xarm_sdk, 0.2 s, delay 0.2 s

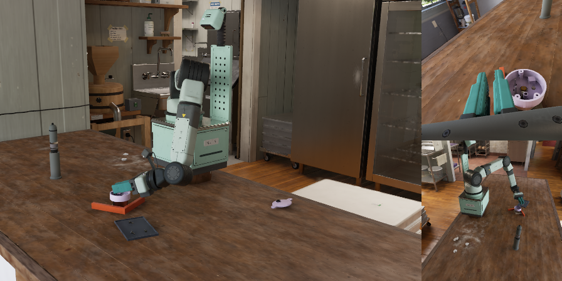R 437 160 92, 48 -82 -31, -87 -50 -1, 12. Camera 1214 1442 597, -66 -71 -23, -74 68 1
arm.set_servo_cartesian([436.8, 160.0, 91.7, -178.7, -72.1, -61.2])
arm.set_gripper_position(110)

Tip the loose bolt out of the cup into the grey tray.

arm.set_servo_cartesian([427.3, 148.7, 89.6, -178.6, -71.4, -61.3])
arm.set_gripper_position(666)
